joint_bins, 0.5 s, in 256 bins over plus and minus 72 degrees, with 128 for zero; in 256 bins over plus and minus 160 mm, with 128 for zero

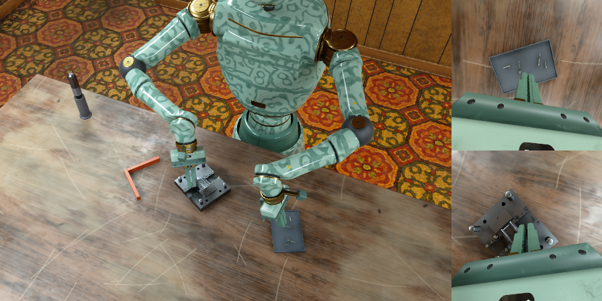R joints 83 34 -91 103 72 -71 62, 561 -79 39, 40 26 -88, 56 -83 0, 6. L joints 93 31 -95 78 108 -110 171, 588 251 52, 2 29 -96, 100 -6 0, 2. Torso joints 242. Base. Camera 1304 406 1279, -57 -27 -77, -41 91 -2

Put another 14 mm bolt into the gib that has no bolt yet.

128 128 128 128 128 128 128 49 108 146 159 136 161 159 84 1 128 128 128 128
